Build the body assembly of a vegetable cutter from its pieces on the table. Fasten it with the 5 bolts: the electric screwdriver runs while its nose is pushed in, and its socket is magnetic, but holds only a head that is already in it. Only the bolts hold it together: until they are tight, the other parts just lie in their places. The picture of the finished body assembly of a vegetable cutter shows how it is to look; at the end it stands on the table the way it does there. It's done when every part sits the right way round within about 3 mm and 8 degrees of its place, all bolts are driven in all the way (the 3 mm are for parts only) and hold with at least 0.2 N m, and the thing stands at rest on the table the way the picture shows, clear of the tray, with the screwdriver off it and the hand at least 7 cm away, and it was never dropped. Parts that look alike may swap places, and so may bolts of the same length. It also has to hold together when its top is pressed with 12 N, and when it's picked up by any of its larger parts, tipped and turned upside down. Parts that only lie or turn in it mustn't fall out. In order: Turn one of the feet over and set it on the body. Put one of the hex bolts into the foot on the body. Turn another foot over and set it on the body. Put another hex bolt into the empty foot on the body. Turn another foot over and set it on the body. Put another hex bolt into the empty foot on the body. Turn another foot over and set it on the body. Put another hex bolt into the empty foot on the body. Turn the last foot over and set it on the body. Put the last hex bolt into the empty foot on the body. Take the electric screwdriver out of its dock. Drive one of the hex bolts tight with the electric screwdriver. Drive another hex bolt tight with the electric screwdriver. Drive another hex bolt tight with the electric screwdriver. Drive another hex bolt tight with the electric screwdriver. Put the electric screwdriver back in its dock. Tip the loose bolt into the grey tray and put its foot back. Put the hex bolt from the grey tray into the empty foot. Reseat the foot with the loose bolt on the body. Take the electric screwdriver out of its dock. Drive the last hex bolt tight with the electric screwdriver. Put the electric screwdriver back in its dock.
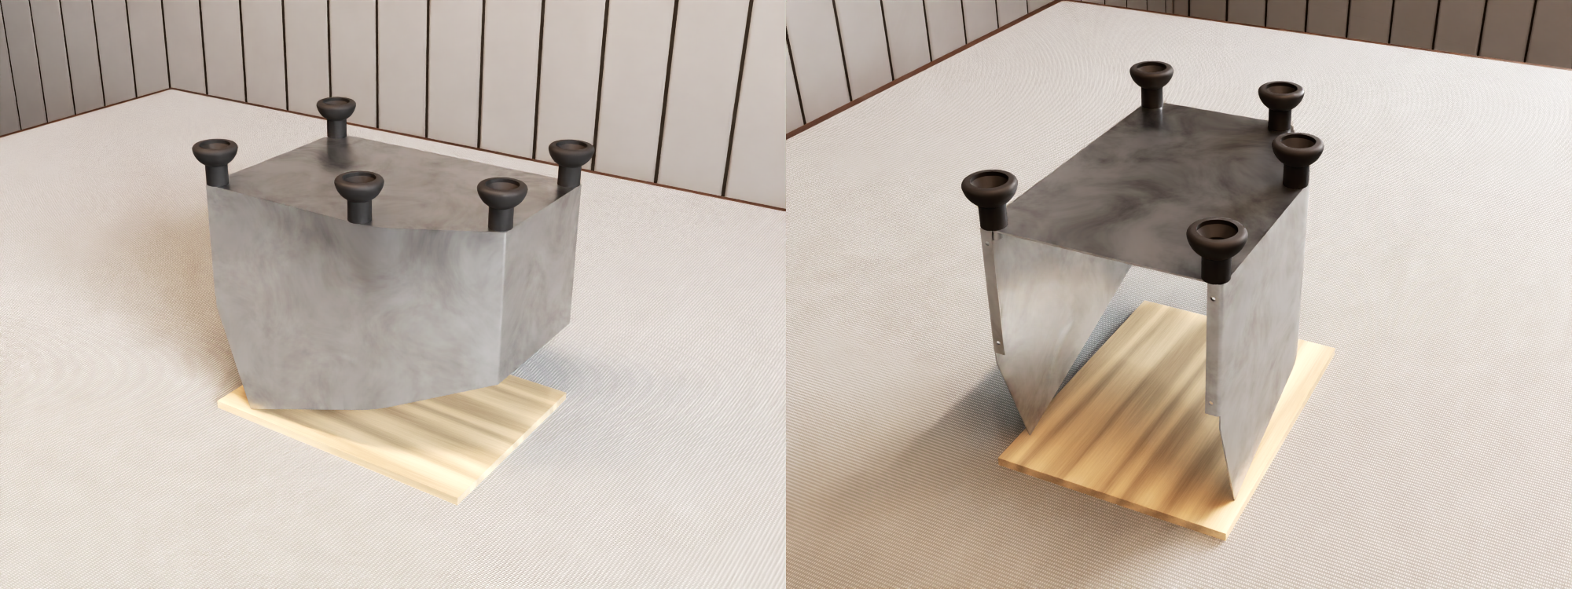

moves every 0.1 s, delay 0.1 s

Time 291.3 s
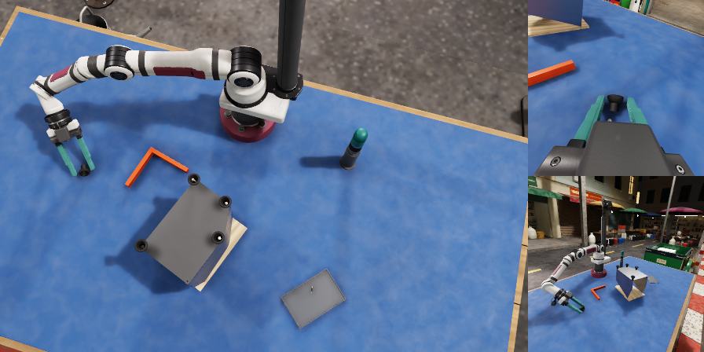C573 R364823356528562427406500465042

hold
hold
hold
hold
hold
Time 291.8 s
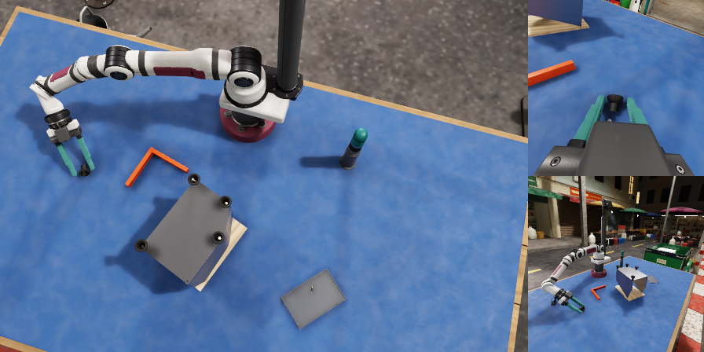C573 R364823356528562427406500465042

hold
R500500500501500500500
R500500500503500501500
R500500500507500503500
R500500500511500505500
R500501499514500505500
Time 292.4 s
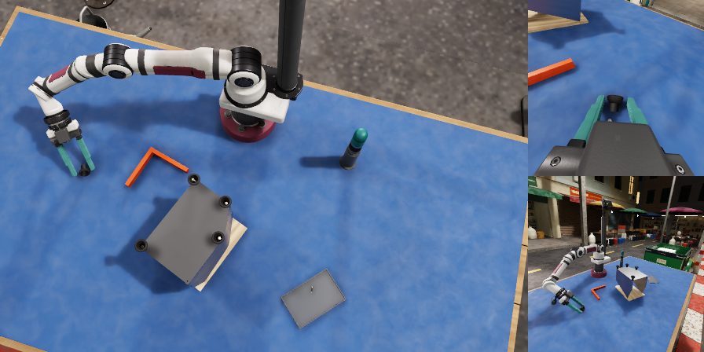C573 R364823356526568432406500465042

R500501499516500506500
R500501500517500507500
R500500500518500507500
R500500499518500506500
R500500499517500506500
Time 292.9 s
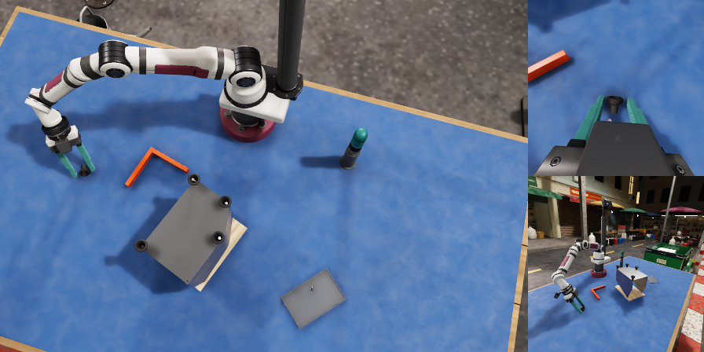C573 R364823356516588456406500465042

R500500500517500507500
R500500501518500507500
R500500501518500507500
R500500501518499507500
R500500501518500506500
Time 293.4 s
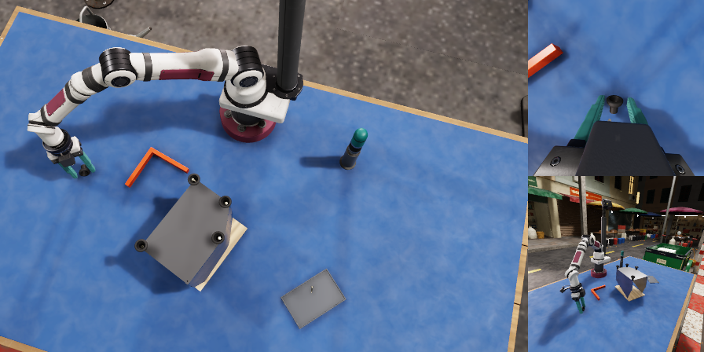C573 R364823356505599486406500465042

R500500502518500506500
R499500502517500507500
R499500501517500507500
R499501500518500507500
R500500501518500507500
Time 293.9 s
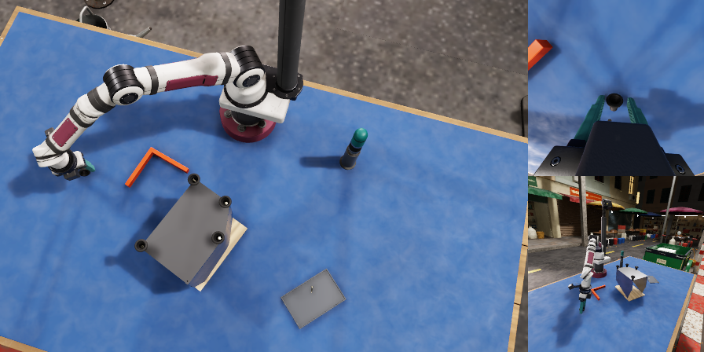C573 R364823357493598518406500465042

R500499501517500507500
R500500501517500507500
R499500501518500507500
R499500501518500507500
R500499501518500507500
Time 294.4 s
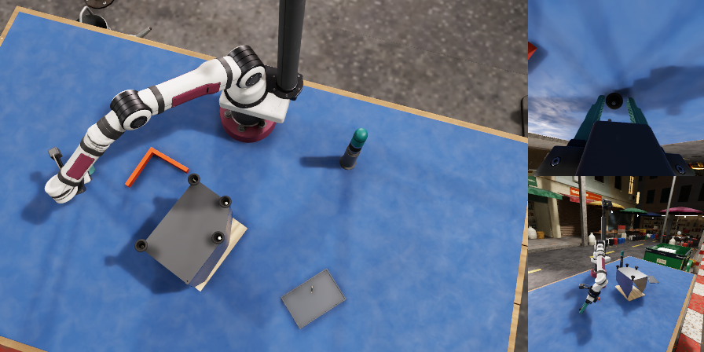C573 R364822357482585549406500465042

R500499500517500507500
R500499500515500506500
R500499501513500505500
R501500501509500503500
R500501500506499502500
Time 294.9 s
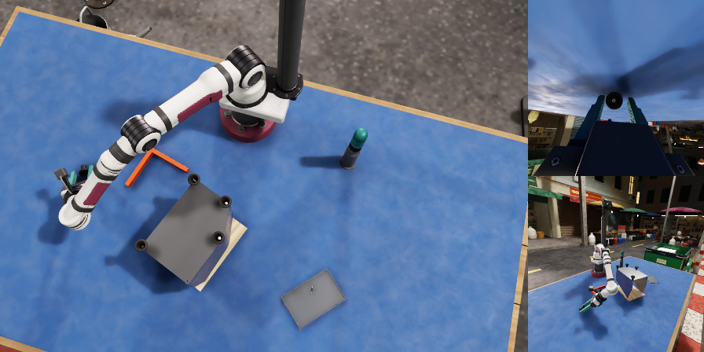C573 R364822357474567570406500466042

R500501500
R500500500
hold
hold
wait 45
R501500500500501500500
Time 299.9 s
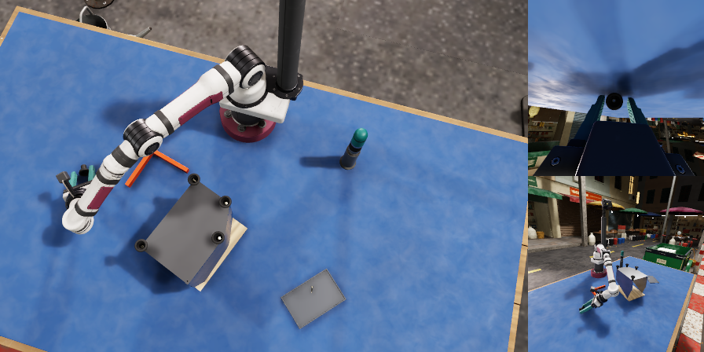C573 R364822357473564572406500465042

hold
R502500500500501500500
hold
R501500500500501500494
R501500500
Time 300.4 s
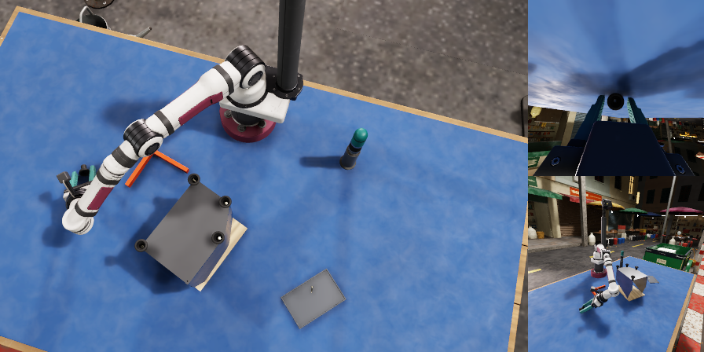C573 R364822357474564572406500466042

hold
R500500500500500500494
hold
R500500500500500500494
hold
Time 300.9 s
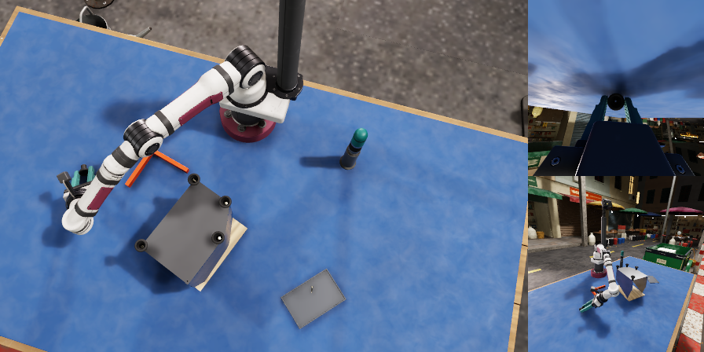C573 R365822357474564573406500467030

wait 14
R500498500
R500496499
R503491497499500500500
R506485494498500499500
R512479489496501498500
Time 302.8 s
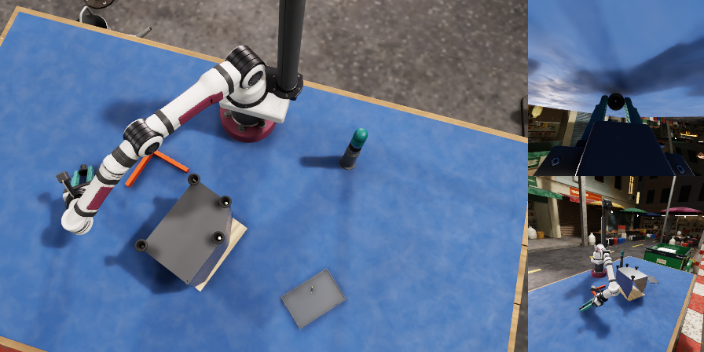C573 R365820356474564572406499466030

R520474484493501497500
R526472478490501496500
R529472473488502495500
R531472471487502494500
R533471470487501494500
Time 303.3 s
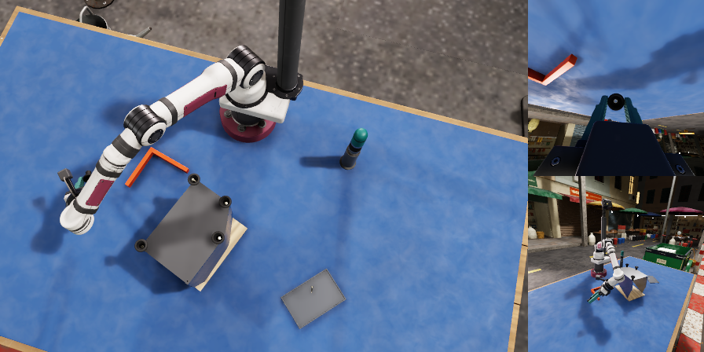C573 R376806346478575562406499467030

R534470470487501494500
R533471469487502494500
R533472468487502494500
R535471468487501495500
R536470468486501495500
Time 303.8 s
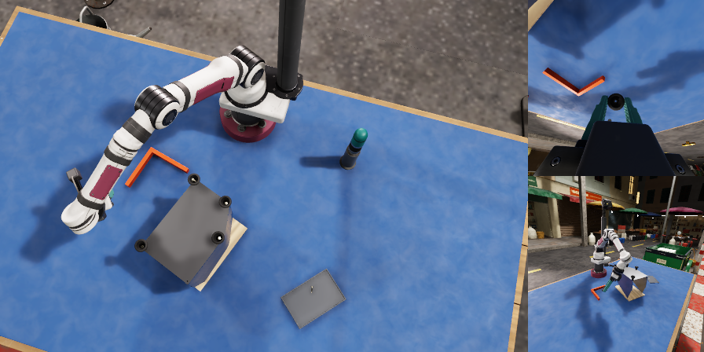C573 R393791330486590542405499469030

R535469468486502494500
R534469467486502494500
R534469468486501494500
R535470468486501495500
R537472467486501495500
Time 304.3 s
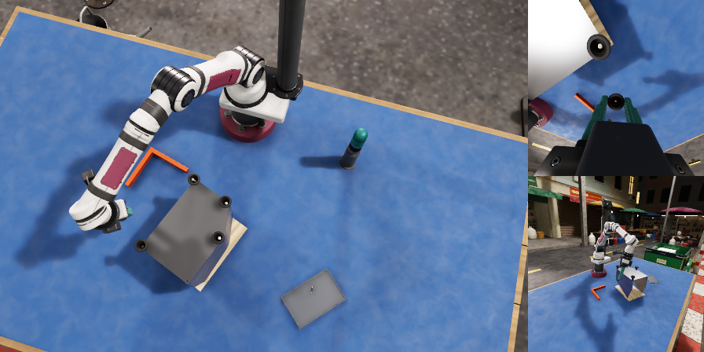C573 R411775313494598518404499471030

R538478465486501494500
R539485463485501494500
R540492462483501494500
R541500462483501494500
R539506462483501494500
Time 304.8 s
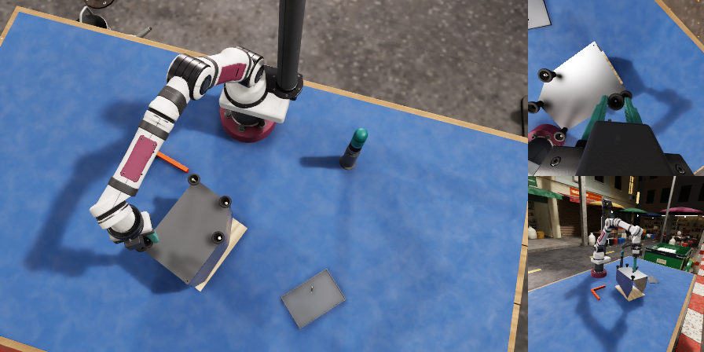C573 R431765294502600492404500473030

R536510464484501495500
R530511470486501496500
R524511478489501496500
R515509486493500497500
R508506492496500499500
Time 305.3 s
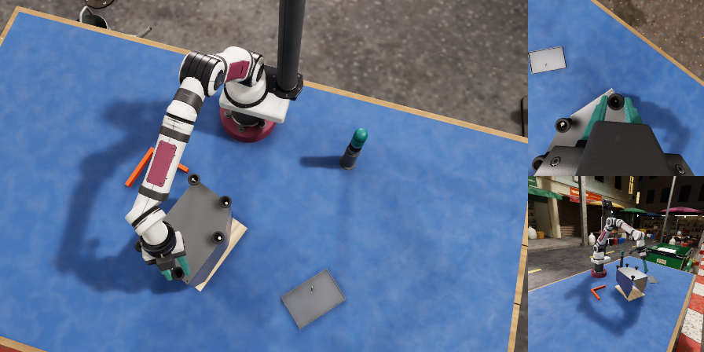C573 R448770277509594467403500475030

R503504497
R501502499
hold
hold
hold
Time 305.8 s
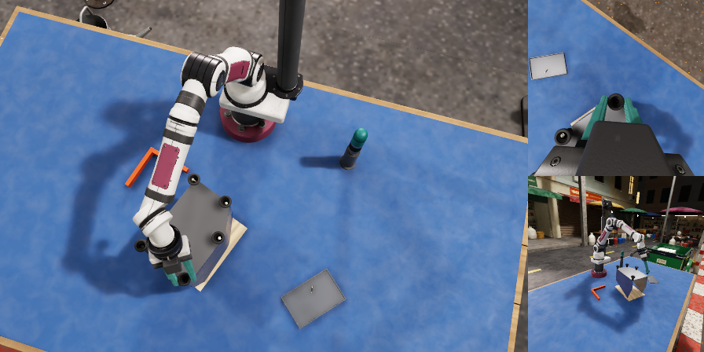C573 R450772275510593464403500474030

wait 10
R500501500
R500504500
R500506500
R500507499
R500507499
R500507500
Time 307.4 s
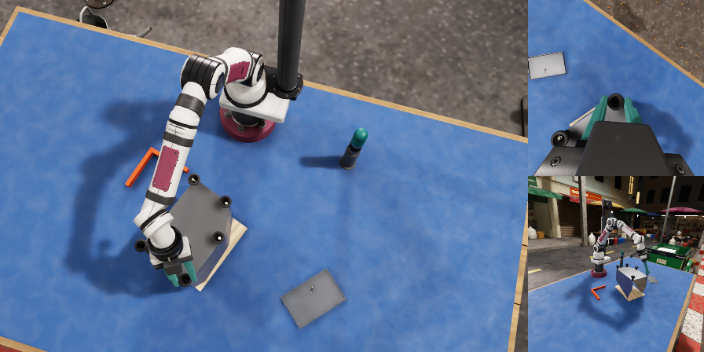C573 R450775274510593464403500474030

R500505500
R500503500
R500502500
R500501500500500500514
R500501500500500500512
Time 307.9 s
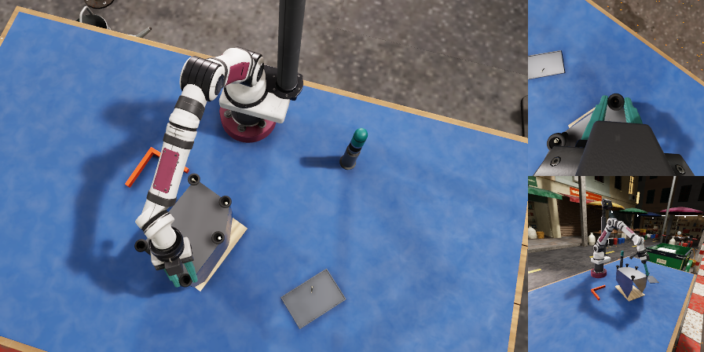C573 R450777274510593464403500474030

hold
hold
hold
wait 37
R500497500
R501494500
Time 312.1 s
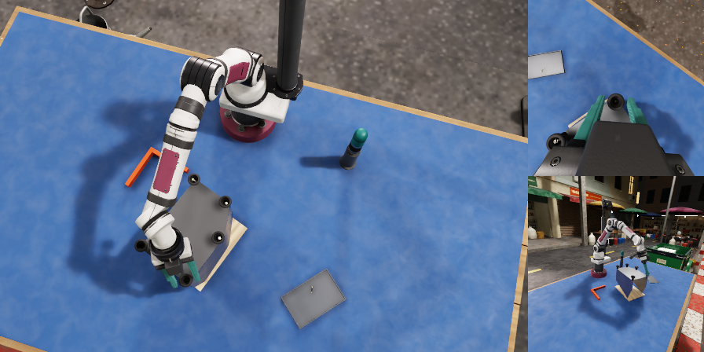C573 R450777274510593464403500474042

R505489501
R510485501501501500500
R520485500503503501500
R530489499504504501477
R538499500506505501500
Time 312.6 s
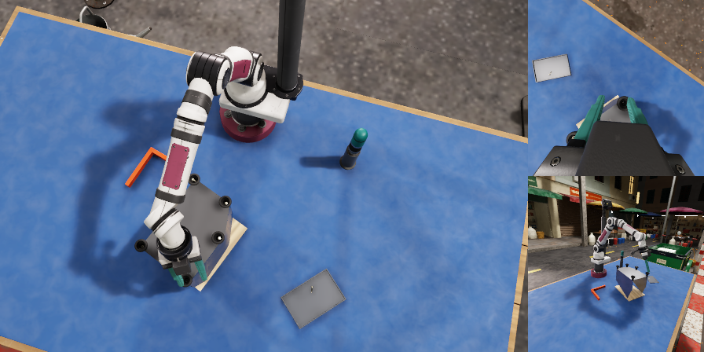C573 R457770275508594466403500477042

R543510501506506501500
R545521502506506500500
R544528502506506500500
R543532502506506500500
R542534502506506500500
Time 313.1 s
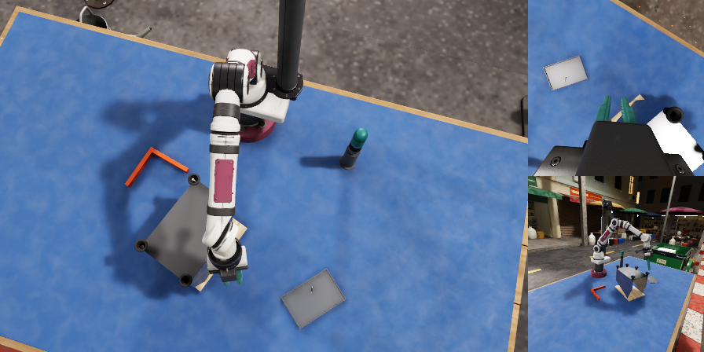C573 R480779275503597476401500489019

R542534502506506500500
R542533501506506500500
R543534500506506499500
R543534500506506499500
R542534501506505499500
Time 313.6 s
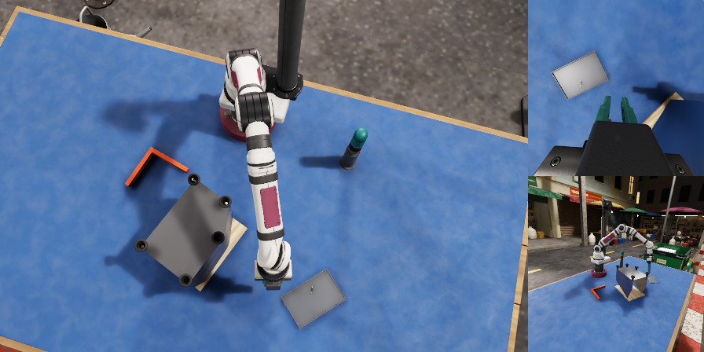C573 R503797275500599488400500500019

R542535501506505499500
R540534501505505499500
R536531502504505498500
R528526502503504498500
R520521500503503499500
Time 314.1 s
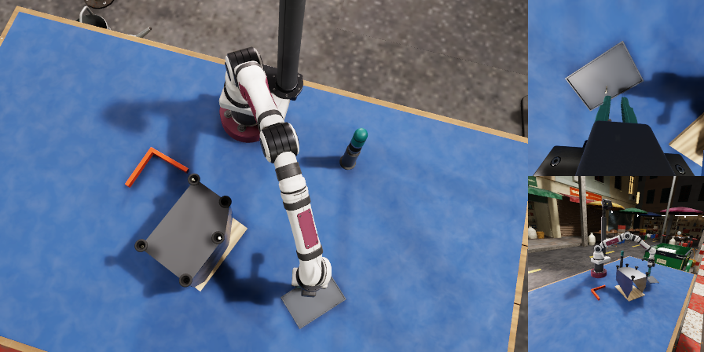C573 R524815276499600498401500510019

R512515499
R506510499
hold
R501501499
hold
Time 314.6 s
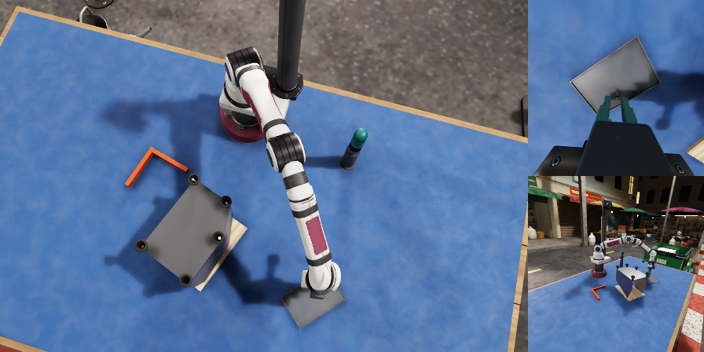C573 R528820275500600500401500512019

hold
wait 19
R500500500500501500493
R499501500
R498503499
R498505498
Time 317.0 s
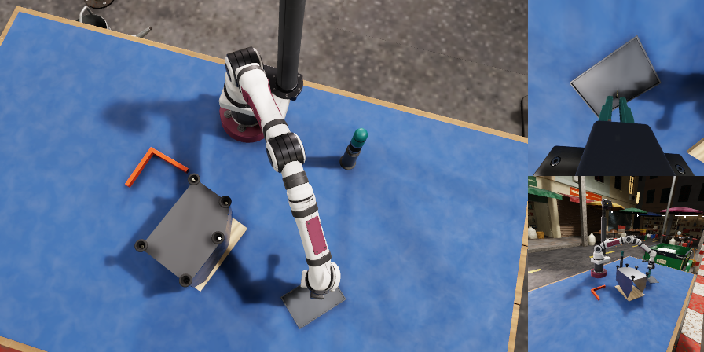C573 R528821275500600500401500513012

R499505498
R499506499
R500506500
R500505500
R500504500
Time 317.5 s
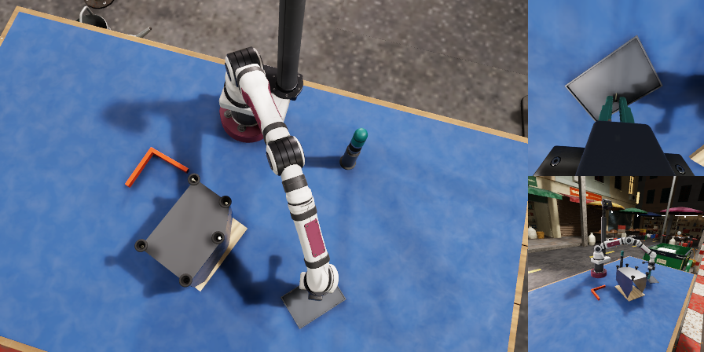C573 R528824275500600500401500513012

R500503500
R500500500
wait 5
R500500500500500500497
hold
hold
R500500500500500500497
hold
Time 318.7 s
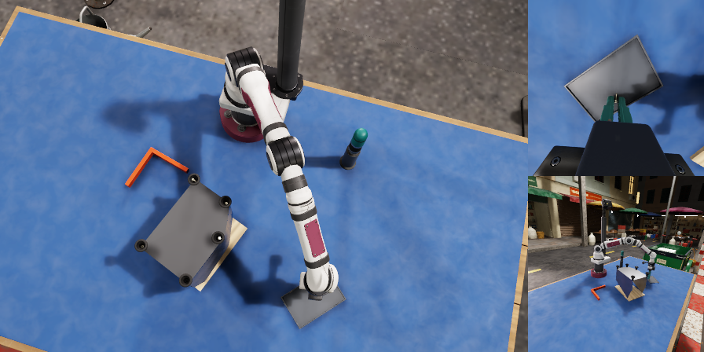C573 R528824275500600500401500513008

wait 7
R500500499
R501499497
R501499496
R501500497500500500508
hold
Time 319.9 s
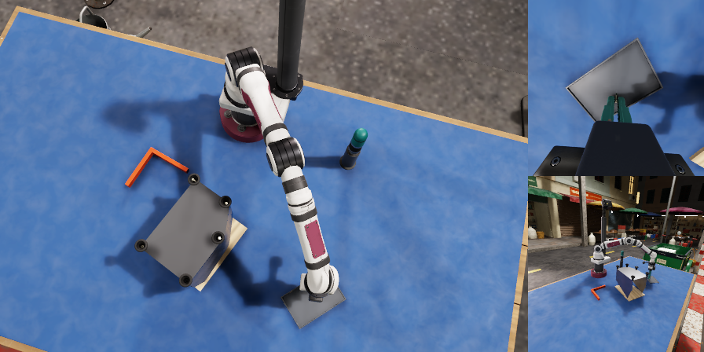C573 R528824274500600500401500513006

hold
hold
hold
R500498500
R500494501500500500508
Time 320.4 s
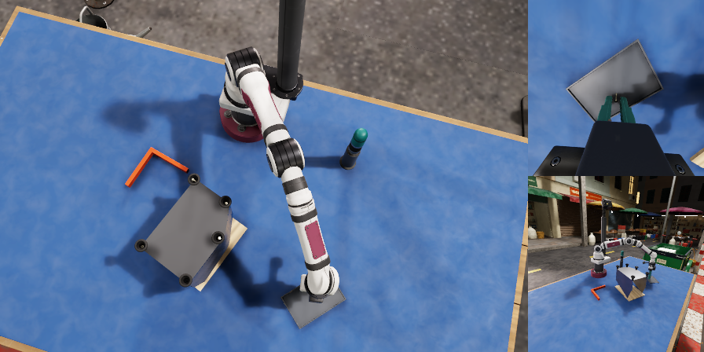C573 R528824273500600500401500513014

R500492503
R501493504
R501495503
hold
hold
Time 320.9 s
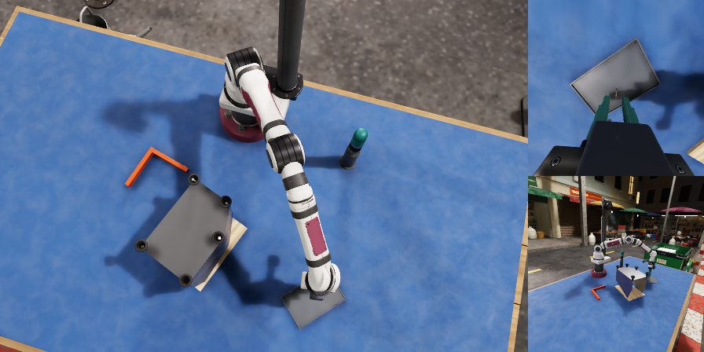C573 R528821275500600500401500513022

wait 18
R500500500500500500492
R499503501
R499505501500499500500
R500506500
R500506500
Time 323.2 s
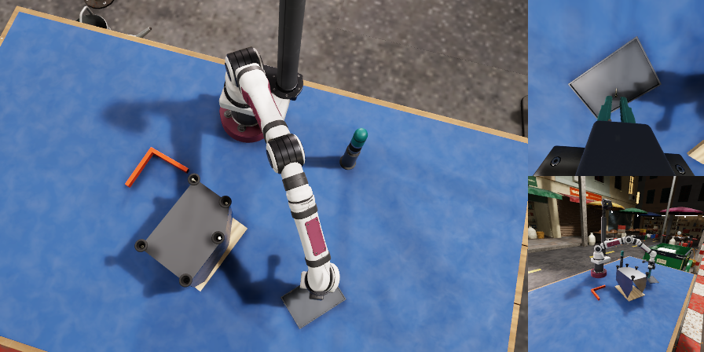C573 R528822275500600500401500512014

R500505501
R500505500
R500504500
R500503500
R500500500
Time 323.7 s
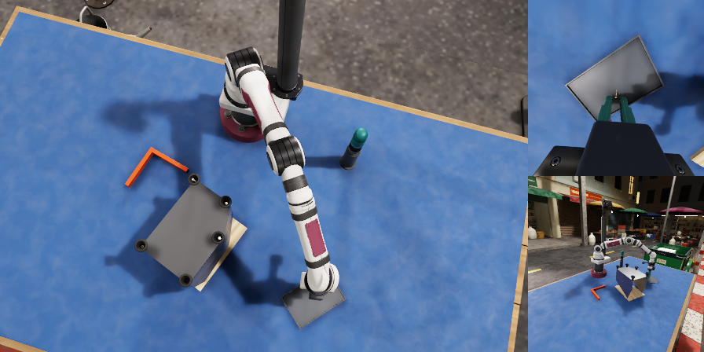C573 R528824275500600500401500512014

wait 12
R500500500500500500496
hold
hold
R500500500500500500497
hold
R500500500500500500497
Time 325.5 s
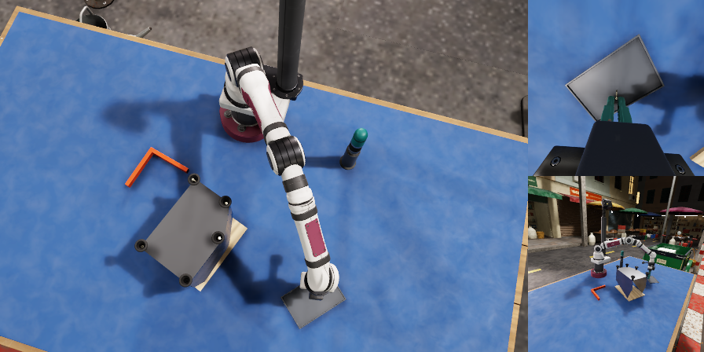C573 R528824275500600500401500512007

hold
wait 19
R500499500
R500496500
R498492500501499500500
R496487500502497500500
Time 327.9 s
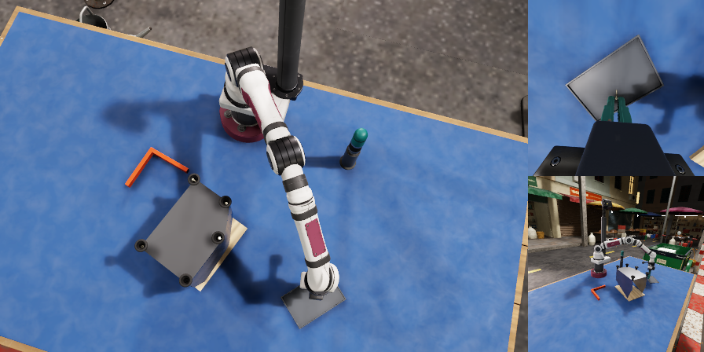C573 R528823275500600500401500512006

R491483501504494500500
R486481502506491500500
R480480503508488500500
R476480505509486501500
R472480506508484502500
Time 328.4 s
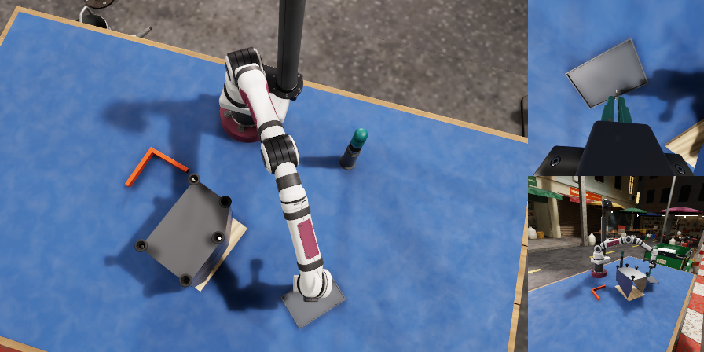C573 R522814276500600509400500499006

R471480505508483502500
R469480503508483502500
R469480503507482503500
R469480504507482504500
R469481504506482504500
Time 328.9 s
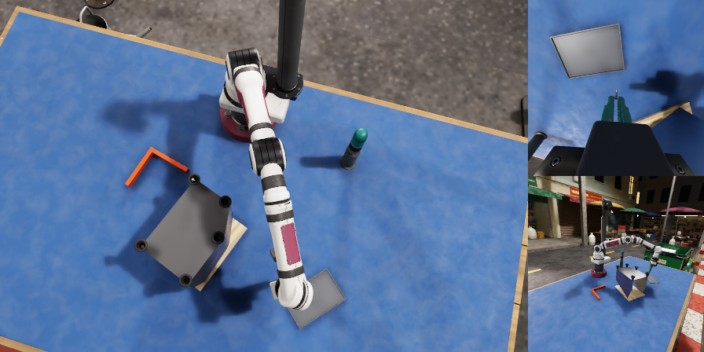C573 R506803278493598521405500468006

R469481504506482505500
R469480504506482505500
R468479504506483506500
R469480504506483507500
R471481504507483508500
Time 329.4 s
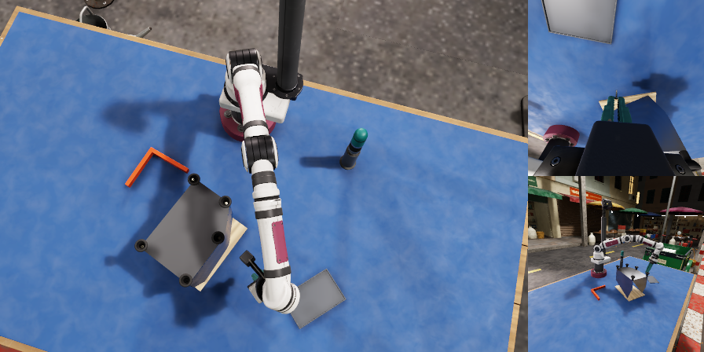C573 R489792280478594526421498439006

R471480503507483509500
R472481503507484510500
R473482503507485511500
R475483502507486512500
R476483502507487513500
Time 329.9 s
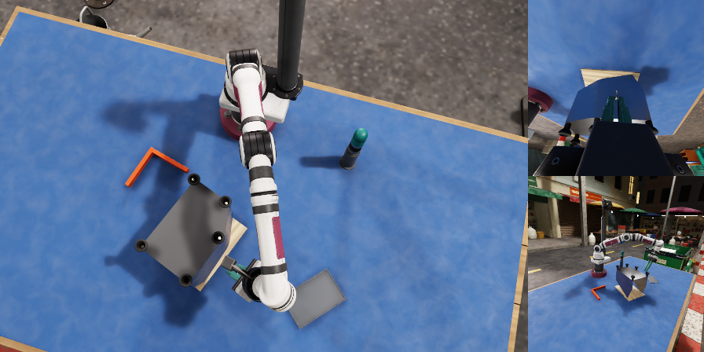C573 R475781282456586528442497418006

R477484502506487514500
R477484502506487515500
R479485502506488516500
R480485502505489516500
R481486502504490516500
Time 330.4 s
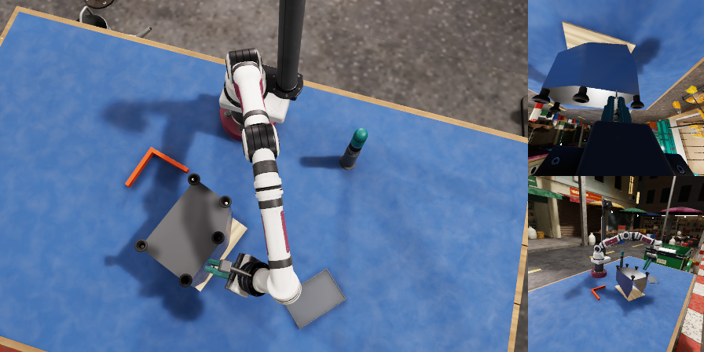C573 R463773283431568524464496407006

R482488502504490516500
R482490501504490517500
R483491500503491516500
R486494499502493514500
R490498499501494511500
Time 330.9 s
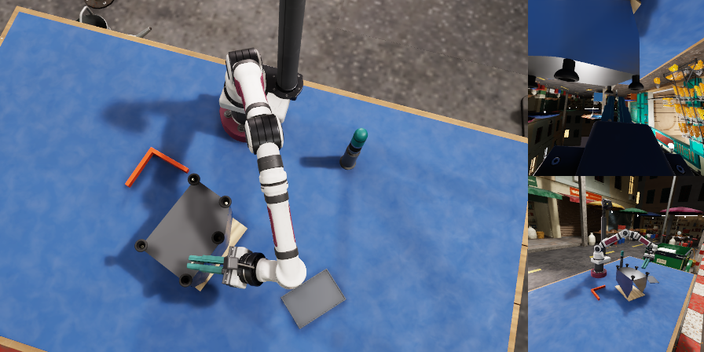C573 R453766284411544514483495402006

R494501500501496508500
R497503500501498504500
R498502500500499502500
R499501500
hold
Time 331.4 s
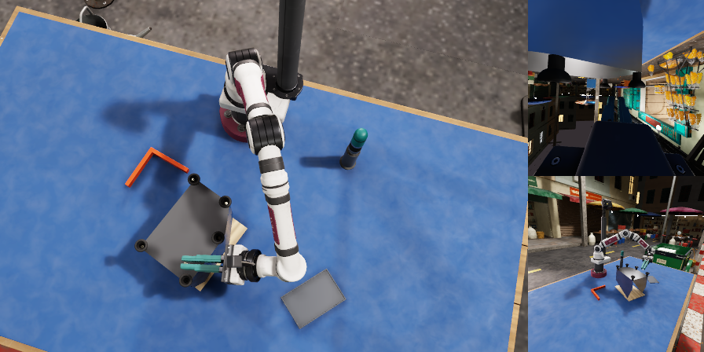C573 R450767283406532508490495401006

hold
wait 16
R500500499
R500500496
R499500491
R498500486
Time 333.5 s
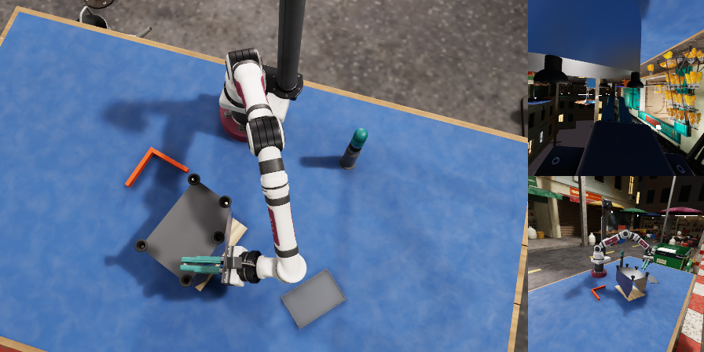C573 R450767282406532508490495401006

R498501483
R498503484
R499506488
R499508493500499500500
R500508497
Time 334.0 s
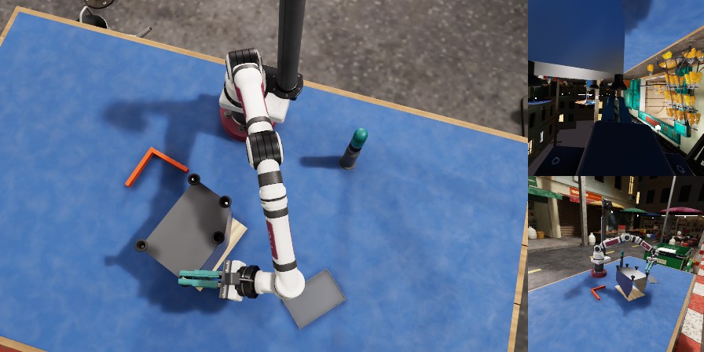C573 R449768275406532508489495401006

R500505499
hold
R500501500
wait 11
R500500500499500500500
hold
